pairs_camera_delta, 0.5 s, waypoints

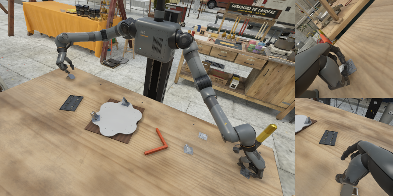R -592 -214 1084, 35 75 56, -29 65 -70, 27, tips 17 16 123, 26 76 125, 6 43 75, -13 40 66. L 500 367 715, -9 78 62, -74 -47 49, 8, tips 17 -29 108, 25 -63 109, 6 -44 75, -13 -40 67. Camera 690, 11 -77 -63

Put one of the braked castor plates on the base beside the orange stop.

R: position x=-78 y=-2 z=+58 rotation rx=+0.4 ry=+0.6 rz=-5.8 grip=-1 thumb thumb_x=+0 thumb_y=+0 thumb_z=+0 index index_x=+0 index_y=+0 index_z=+0 middle middle_x=+0 middle_y=+0 middle_z=+0 ring ring_x=+0 ring_y=+0 ring_z=-1 | L: position x=+0 y=+0 z=+0 grip=-1 thumb thumb_x=+0 thumb_y=+0 thumb_z=+0 index index_x=+0 index_y=+0 index_z=+0 middle middle_x=+0 middle_y=+0 middle_z=+0 ring ring_x=+0 ring_y=+0 ring_z=+0
